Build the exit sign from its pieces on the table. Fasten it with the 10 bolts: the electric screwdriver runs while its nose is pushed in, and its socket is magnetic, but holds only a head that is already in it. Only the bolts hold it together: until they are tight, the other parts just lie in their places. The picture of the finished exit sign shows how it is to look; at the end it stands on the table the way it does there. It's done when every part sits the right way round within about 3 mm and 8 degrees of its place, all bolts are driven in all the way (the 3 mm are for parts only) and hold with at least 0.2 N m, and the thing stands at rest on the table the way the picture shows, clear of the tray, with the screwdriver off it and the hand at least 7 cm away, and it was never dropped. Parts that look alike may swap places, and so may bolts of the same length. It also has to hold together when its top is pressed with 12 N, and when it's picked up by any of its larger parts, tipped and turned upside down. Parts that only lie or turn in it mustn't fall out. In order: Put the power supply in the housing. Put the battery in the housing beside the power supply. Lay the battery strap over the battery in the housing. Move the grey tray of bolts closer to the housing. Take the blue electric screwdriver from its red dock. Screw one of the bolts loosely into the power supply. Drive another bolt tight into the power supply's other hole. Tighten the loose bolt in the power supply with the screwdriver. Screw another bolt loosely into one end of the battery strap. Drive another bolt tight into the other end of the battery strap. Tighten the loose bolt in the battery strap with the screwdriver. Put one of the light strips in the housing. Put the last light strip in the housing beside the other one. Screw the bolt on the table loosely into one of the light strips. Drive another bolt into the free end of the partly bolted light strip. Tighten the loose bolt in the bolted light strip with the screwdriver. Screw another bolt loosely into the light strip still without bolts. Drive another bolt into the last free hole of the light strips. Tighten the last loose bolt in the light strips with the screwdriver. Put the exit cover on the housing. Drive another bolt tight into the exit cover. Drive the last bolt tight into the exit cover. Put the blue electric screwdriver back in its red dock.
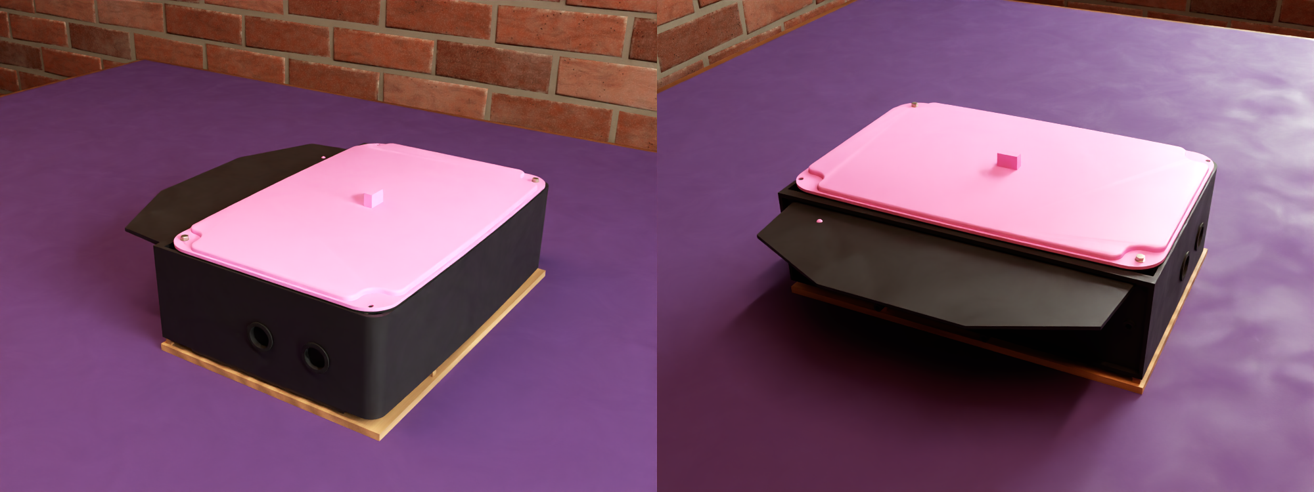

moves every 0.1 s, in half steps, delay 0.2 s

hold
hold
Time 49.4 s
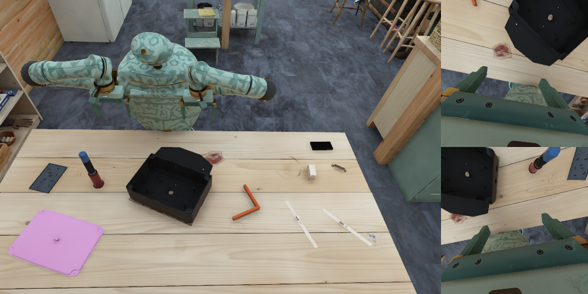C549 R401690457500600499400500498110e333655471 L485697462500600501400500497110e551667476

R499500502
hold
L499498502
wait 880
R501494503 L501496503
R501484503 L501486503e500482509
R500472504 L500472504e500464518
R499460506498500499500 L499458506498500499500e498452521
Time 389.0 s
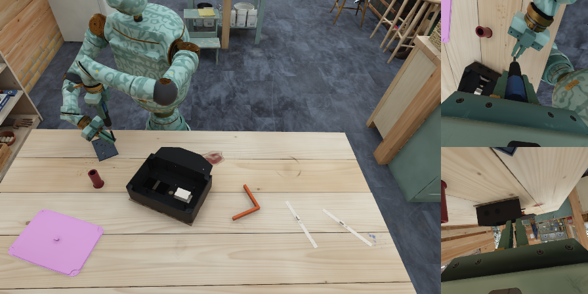C549 R387738463581552473532500595008e319716547 L387697462501600499507501600027e458648444

R455492520489494528500 L581512449500474500500
R453506524483490543500 L589520441500470500500
R461518525481484553500 L588516443500470500500
R467530526481480557500 L587518445500470500500
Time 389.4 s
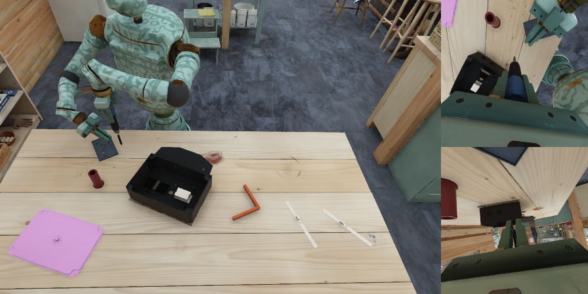C549 R378737466573562471529509595008e311712549 L401698452500600500491500600027e476650442

R467530522483478561500e492474494 L588518443500470500500
R467528522488476561500 L589518441501470498500
R466528523491474560500 L588518443499470497500e573522525
R464530523495474560500 L586522444498470499500
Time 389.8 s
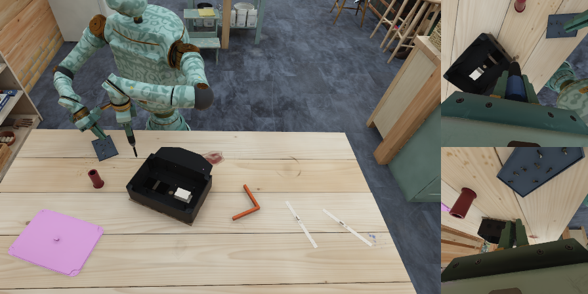C549 R370744472541587471501531595008e308706548 L423703438500600500465500594027e495654446

R464526523499472560500 L584522443500470500500
R466524523504470560500 L586522444500470500500
R465524525507470559500 L586520444500470500500
R467532526510472556500 L585522446500470500500
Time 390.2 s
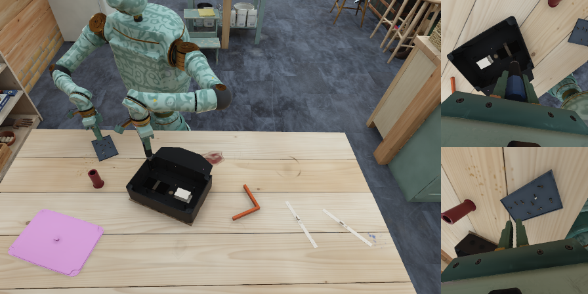C549 R362750477504597475468525591008e308702542 L442708425500600500445500583027e509659452

R472546524513474551500 L584522448500470500500
R480550517511480537500 L568528458498478499500
R490544511 L538538477498488499500
R497528505503498504500 L512532493
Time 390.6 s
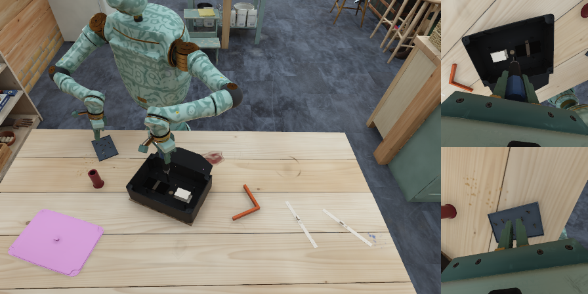C549 R356759482473594480445502584008e313702537 L460715413500600500429499570027e517661458

L500512500
R501502503500500500500 L499500502500500500500
hold
hold
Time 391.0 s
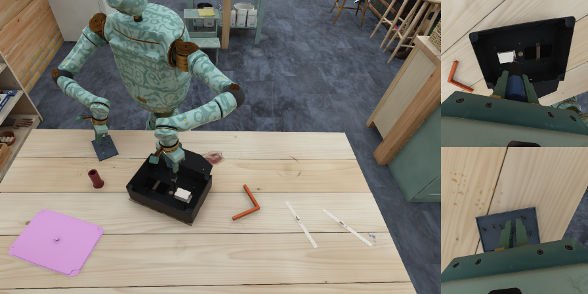C549 R356763482472594481445500583008e314704537 L461719412500600500427500569027e518663458

hold
hold
hold
R500498500
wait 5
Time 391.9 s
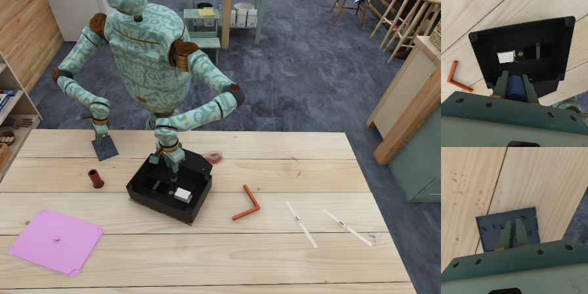C549 R356763482472594481445500583008e314704537 L461719412500600500427500569027e518663458

hold
hold
hold
hold
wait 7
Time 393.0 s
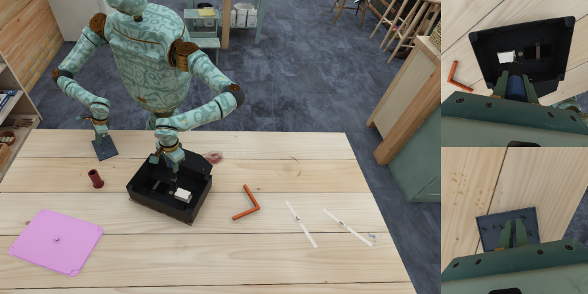C549 R356763482472594481445500583008e314704537 L461719412500600500427500569027e518663458

hold
hold
hold
hold
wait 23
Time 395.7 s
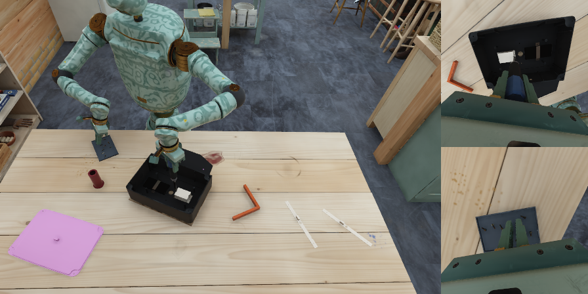C549 R356763482472594481445500583008e314704537 L461719412500600500427500569027e518663458

hold
hold
hold
hold
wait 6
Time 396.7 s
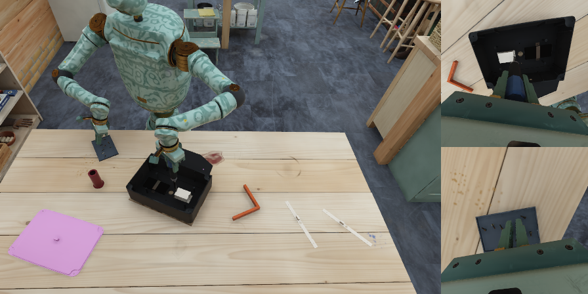C549 R356763482472594481445500583008e314704537 L461719412500600500427500569027e518663458

hold
hold
hold
hold
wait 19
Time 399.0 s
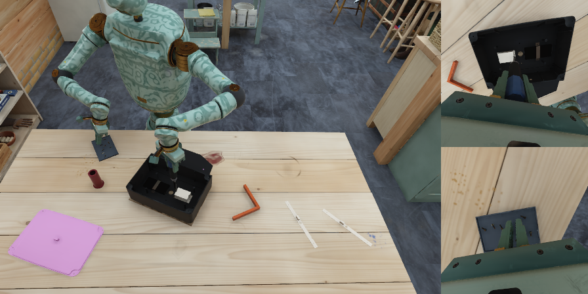C549 R356763482472594481445500583008e314704537 L461719412500600500427500569027e518663458

hold
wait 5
L500500500
L500508500
L498516499
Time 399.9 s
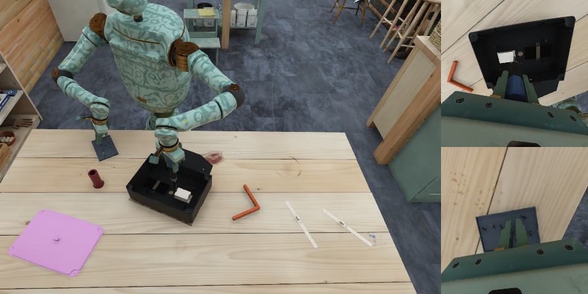C549 R356763482472594481445500583008e314704537 L461719412500600500427500569027e518663458

L498520499
L500516500
L500512500
L500508500
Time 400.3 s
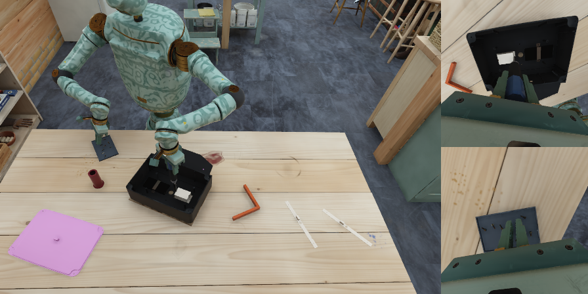C549 R356763482472594481445500583008e314704537 L461724412500600500427500569027e517664458

L499504502
L501500503
hold
L500498500
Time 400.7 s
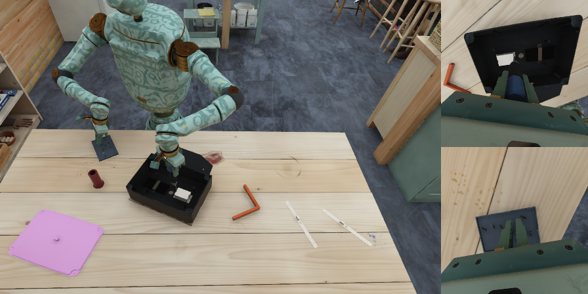C549 R356763482472594481445500583008e314704537 L461726412500600500427500569027e517665458

hold
L499498502
hold
hold
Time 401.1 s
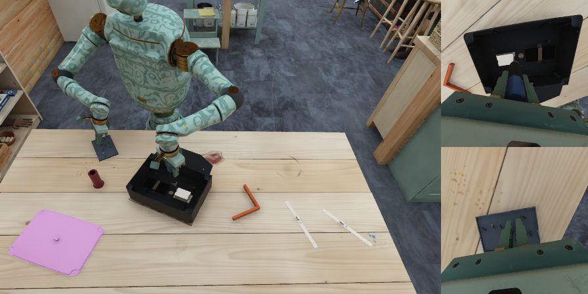C549 R356763482472594481445500583008e314704537 L461726411500600500427500569027e517665458

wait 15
L502500501
L502502501
L500504500
L500502500
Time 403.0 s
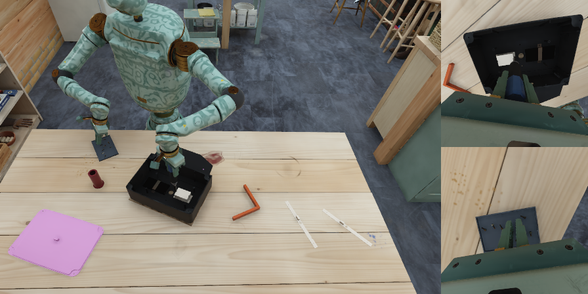C549 R356763482472594481445500583008e314704537 L461726412500600500427500569027e517665458

L501500503
L500502504
L500502504
L500502504
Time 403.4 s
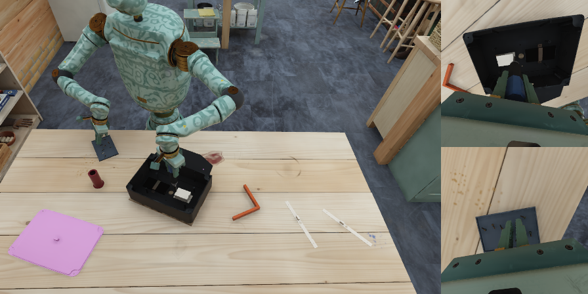C549 R356763483472594481445500583008e314704537 L461727412500600500427500569027e517665458

hold
hold
hold
hold
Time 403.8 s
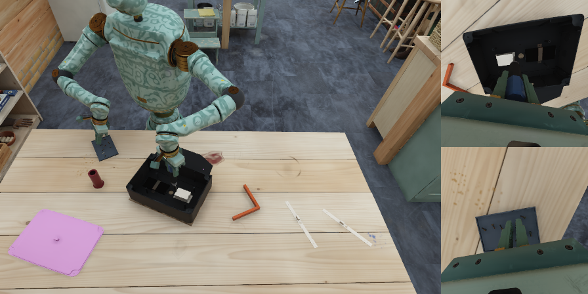C549 R356763483472594481445500583008e314704537 L461727412500600499427501569027e518665458

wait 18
L503504499
L501506498
L501508498
L500510500
hold
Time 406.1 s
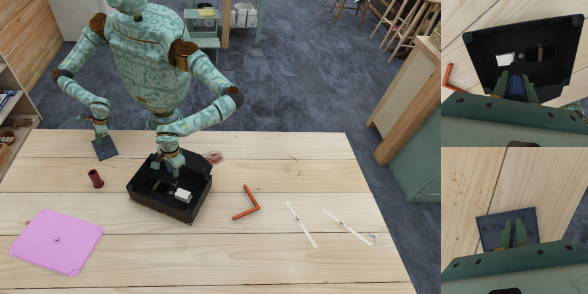C549 R356763483472594481445500583008e314704537 L461727412500600500427500569027e517665458

hold
hold
hold
hold
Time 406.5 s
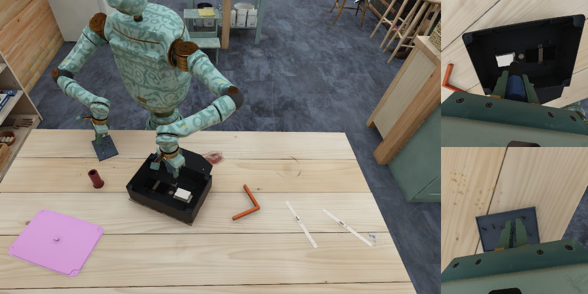C549 R356763483472594481445500583008e314704537 L461728412500600500427500569027e517665458

L502508501
hold
hold
hold
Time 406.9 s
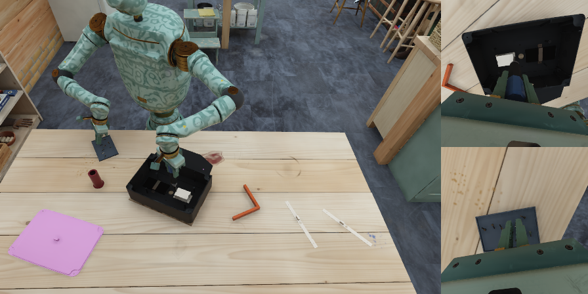C549 R356763483472594481445500583008e314704537 L461728412500600500427500569027e517665458

hold
hold
hold
L503502499
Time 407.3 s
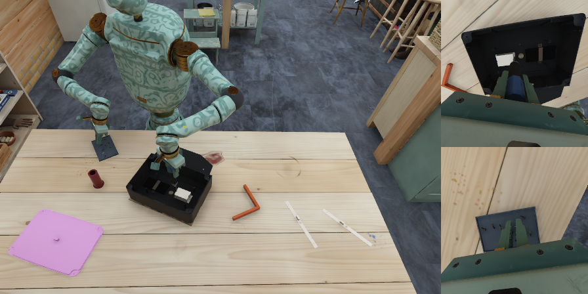C549 R356763483472594481445500583008e314704537 L461728412500600500427500569027e517665458

L501498498
L500498500
L500498500
hold
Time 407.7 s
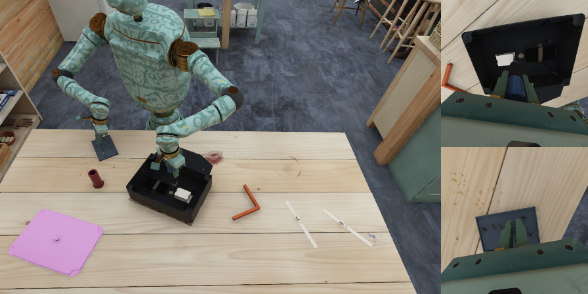C549 R356763483472594481445500583008e314704537 L461727412500600501427500569027e517665458

hold
hold
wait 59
R499510502500504500500
R497520501500506500500
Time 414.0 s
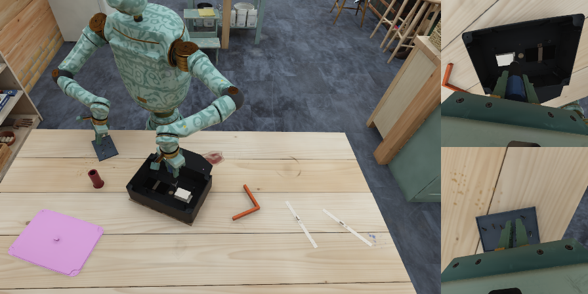C549 R356763483472594481445500583008e314704537 L461727412500600501427500569027e517665458

R498524499500504500500
R498522499
R502516501500502500500
R502510501
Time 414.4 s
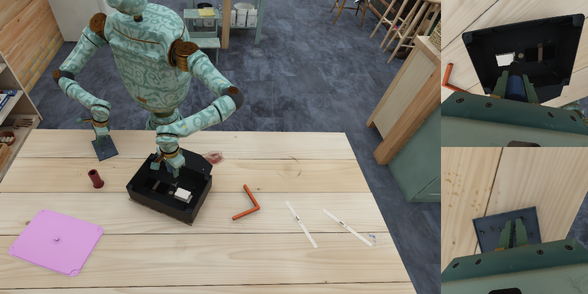C549 R355768482471594482447500585008e315706538 L461727412500600501427500569027e517665458

hold
R499502502500500500492
hold
hold
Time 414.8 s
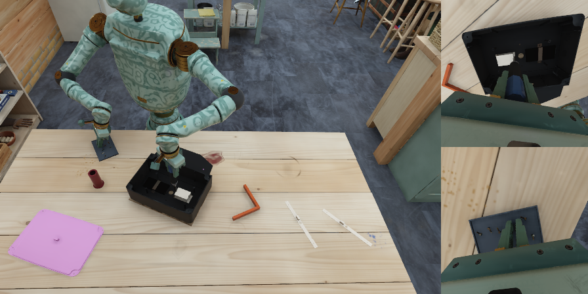C549 R356769482471594482448500585000e316707538 L461727412500600501427500569027e517665458

hold
hold
hold
hold
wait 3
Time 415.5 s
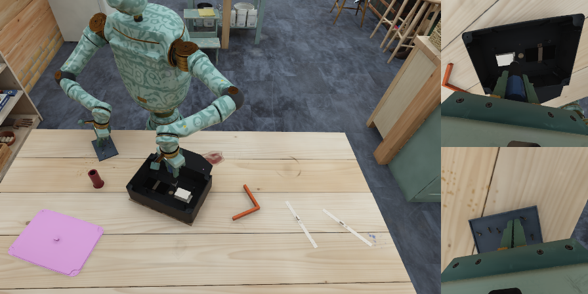C549 R355769483471594482448500585002e316707538 L461727412500600500427500569027e517665458

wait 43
R498492499498500499500 L500494500
R499480497497502496500 L499484502
R511468487495510482500 L501462503
R525460477490518466500 L498442504
R531462468489522454500 L476442513500512500500
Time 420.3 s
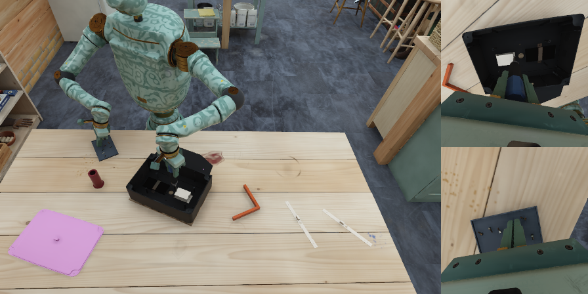C549 R356766482474595481449503586002e314706538 L461725412500600500427500569027e518664458

R530468466489524450500 L447450527501528498500
R533472465493524447500 L424458536501540498500
R534470463495524446500 L414464538500546500500
R536468462497524447500 L412468539502546501500
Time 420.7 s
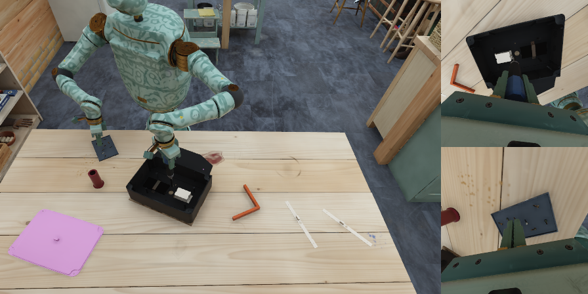C549 R363758474507597476473525593002e311706542 L451713417501600500441500581027e513661454

R534468463500524446500 L413468542502546501500
R534468463502522445500 L412468543500546500500e439480470
R533466465505522445500 L410468543499546502500
R531464464509520444500 L410468543502548501500
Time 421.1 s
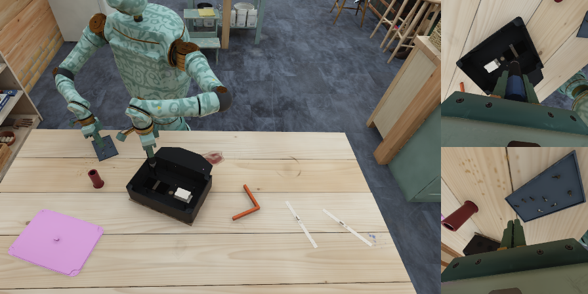C549 R371751465540587471501531595002e312708543 L432706426501600500473500596027e500658448

R529464463513518446500 L413468542502546501500
R531464464516516445500 L413468542499546502500
R530464466516514445500 L414470543499546502500
R525468472513510455500 L416470543502546501500
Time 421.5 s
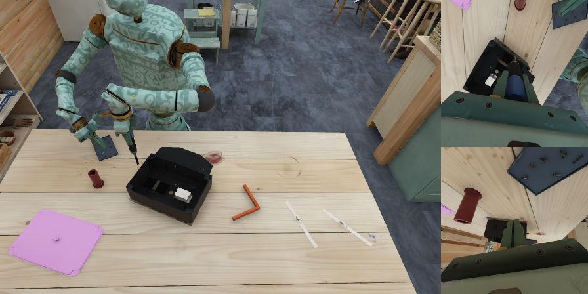C549 R376744458565570471523518596002e316711541 L414700434501600501504499600027e483654443

R518476482511506468500 L417468542502546501500
R509486491507504481500 L415466541499546502500
R504494497 L415468541499544502500
R502498501 L430474534499538502500
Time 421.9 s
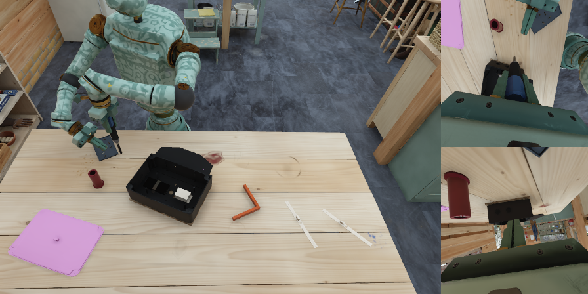C549 R381738452582550472532500595002e320713538 L393693444501600501543499590027e464651442

L447480525501528503500e444502510
L473488514502516501500
hold
L499500502
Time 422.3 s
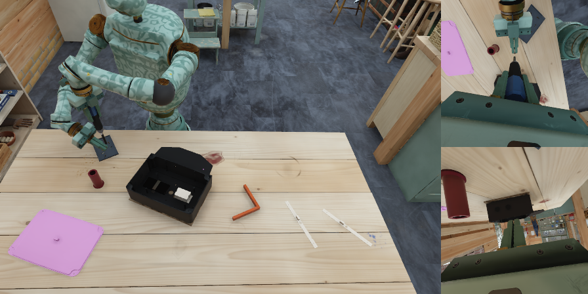C549 R381737452582549472533500594002e321712538 L381689450500600502562498579027e452650445

hold
hold
hold
hold
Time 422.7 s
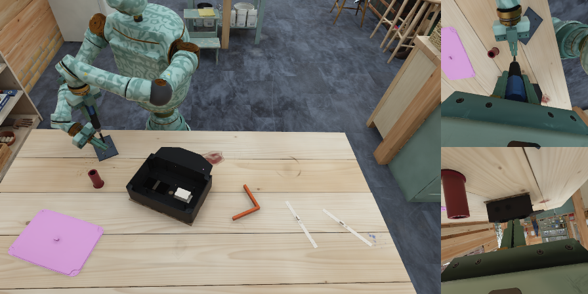C549 R381738452582549472533500595002e321712538 L380689450500600502562498578027e451650445

L502496501
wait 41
L501502503
L502512501
L500520500
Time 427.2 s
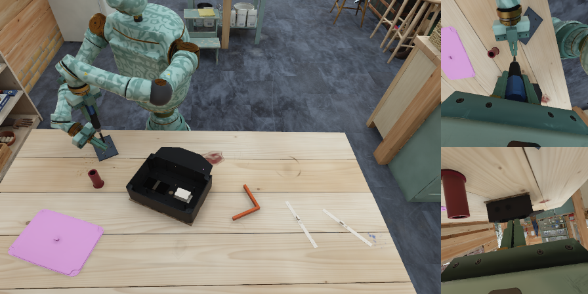C549 R381738452582550472533500595002e321712538 L380690451500600502562498578027e451650445

L500526500
L502524501
L502516501
L501508503
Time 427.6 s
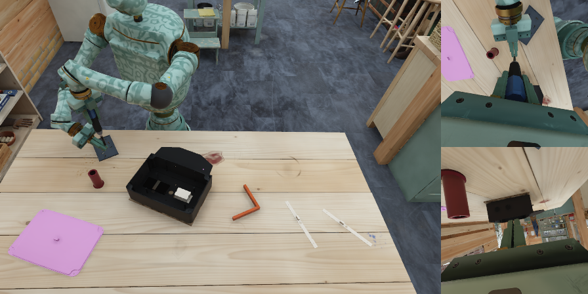C549 R381738452582550472533500595002e321712538 L381696450500600502562498578027e452654444

L501502503
R499498502 L501500503499510502500
L499500502499526502500
L499500502500536500500
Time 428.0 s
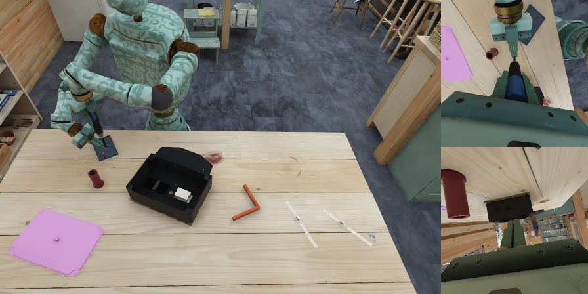C549 R381738452582550472533500595002e321712538 L381697451500600501564499577027e452656444

L499500502500538500500
L501498503498538499500
L501498503498538499500
L499500502500540500500e493522501
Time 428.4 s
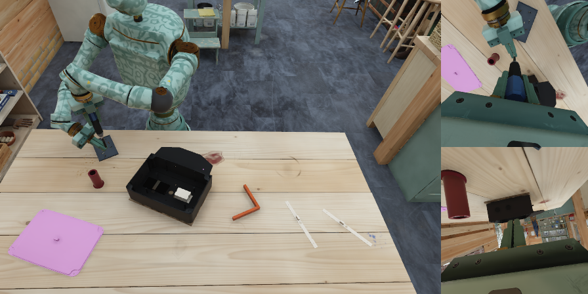C549 R381738452582550472533500595002e321712538 L380697451500600501583499555027e451658444

L499500502500538500500
L500500500500518500500
L502498501500486500500
L502500501500466500500
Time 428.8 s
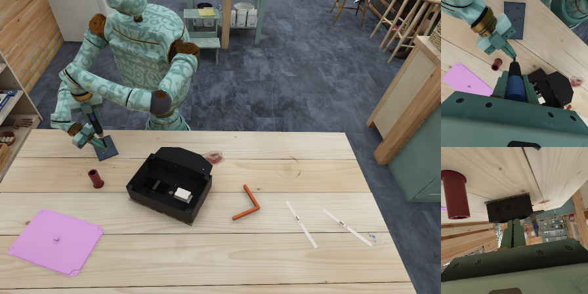C549 R381738452582550472533500595002e321712538 L380697451501600501593499536027e450662444

L502500501500462500500
L502500501500460500500
L502500501500460500500
L502500501500462500500
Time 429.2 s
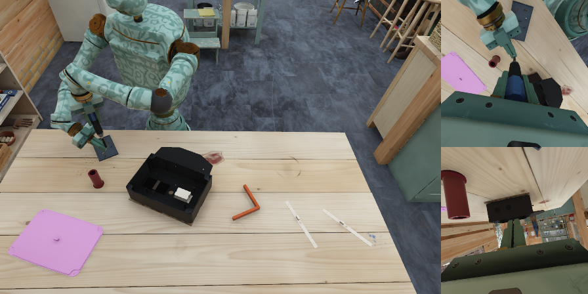C549 R381738452582550472533500595002e321712538 L380697451500600502581499559027e451658444

L502498501498462499500
L502498501498462499500
L502498501500462500500e504494500
L502498501500462500500
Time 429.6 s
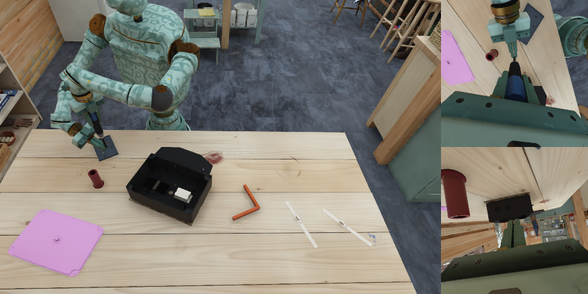C549 R381737452582549472533500595002e321712538 L381697451500600502560499580027e452655444

L502498501498462499500
L504498502498462499500
L504498502500462500500
L502498501500462500500
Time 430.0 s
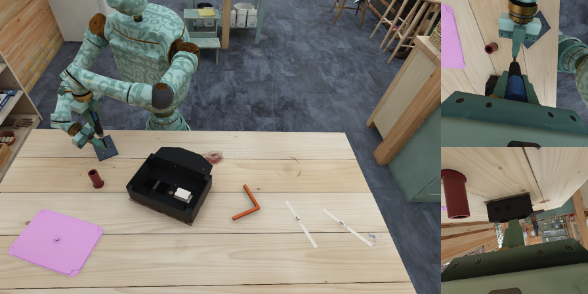C549 R381738452582550472533500595001e321712538 L381697450500600502531498595027e453653444

L502496501498462499500
L502496501498472499500
hold
L500498500498498499500
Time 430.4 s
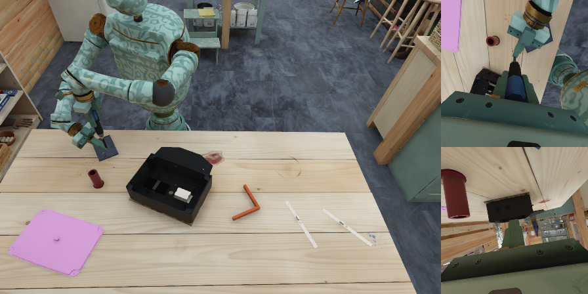C549 R381738452582549472533500594000e321712538 L381697450500600502509498600027e454650444

hold
hold
hold
hold
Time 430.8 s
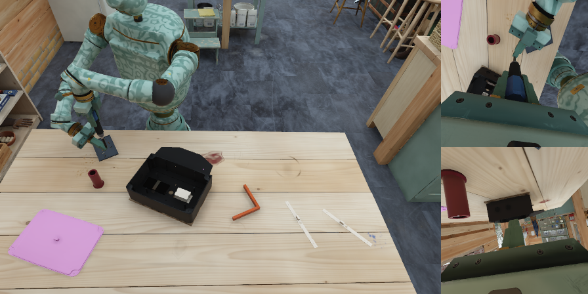C549 R381738452582550472533500594000e321712538 L381697450500600502508498600027e454650444

hold
hold
hold
hold
hold
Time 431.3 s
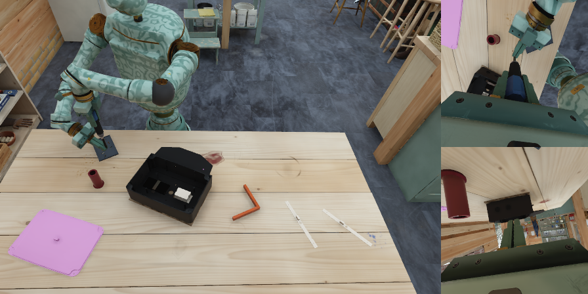C549 R381738452582550472533500594002e321712538 L381697450500600502508498600027e454650444

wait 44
R502500501500500500515
R502500501500500500507
L501494503
L501486503
